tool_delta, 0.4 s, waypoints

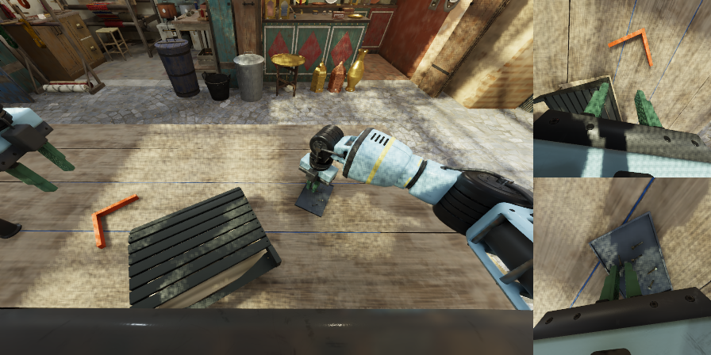R 164 515 386, 1 100 0, 74 0 -67, 11. L -437 281 240, 0 100 0, -6 0 100, 46. Base. Head 0 50. Camera 537, 0 77 64, 100 0 0

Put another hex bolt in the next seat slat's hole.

R500500510500500499500 E500500
